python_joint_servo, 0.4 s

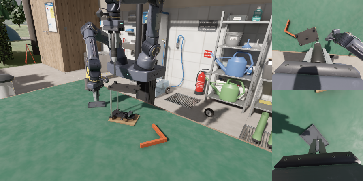R joints -22 78 16 69 -44 53 -49, 495 106 52, 0 -1 -100, 95 32 0, 9. L joints -12 18 -9 81 -18 83 5, 473 264 403, 1 0 -100, 0 -100 0, 33. Torso joints 564. Base. Camera 1046 920 501, -70 -61 -37, -66 75 3
right.servo_j([-0.381, 1.362, 0.287, 1.201, -0.774, 0.928, -0.849])
right.gripper.move(0.009)
left.servo_j([-0.213, 0.309, -0.164, 1.410, -0.306, 1.443, 0.091])
left.gripper.move(0.033)
torso.move(0.564)
base.move(0.000, 0.000, 0.000)

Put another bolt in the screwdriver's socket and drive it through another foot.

left.servo_j([-0.211, 0.310, -0.165, 1.425, -0.306, 1.426, 0.093])
left.gripper.move(0.000)
